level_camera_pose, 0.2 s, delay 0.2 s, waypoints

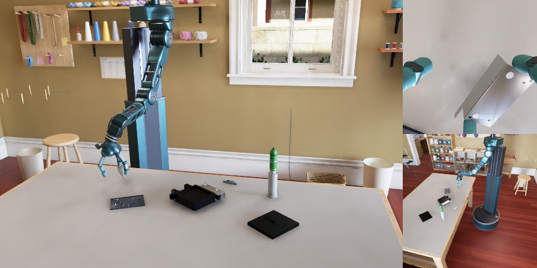R -436 726 1716, 12 99 7, 87 -13 47, 107, tips 0 -58 153, 56 32 153, -54 31 152. Base. Camera 1548, -1 30 95, 100 3 0
R391681679512599507587487547107t500500500i500500500m500500500 B500500500

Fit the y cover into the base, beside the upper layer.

R391680679512599507587487547104i499499500m501499500 B500500501
